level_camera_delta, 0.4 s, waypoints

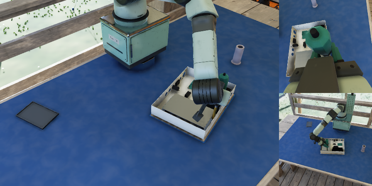R 283 671 715, 42 66 62, 84 -1 -55, 38. Camera 830, 0 68 74, 100 0 0

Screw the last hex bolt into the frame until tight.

R500510500500500500462
